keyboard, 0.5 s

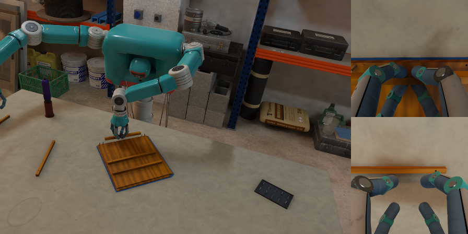R -792 817 1223, 0 100 0, 86 1 51, 41, tips 0 -28 123, 28 0 123, 0 27 123, -28 0 123. L -175 870 1163, 1 100 -1, 31 0 95, 12, tips 0 13 123, 13 0 122, 0 -12 123, -12 0 123. Base. Camera 915, 6 53 85, 99 -12 0

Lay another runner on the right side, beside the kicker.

R> f10 s1 L> f5 l1 x12
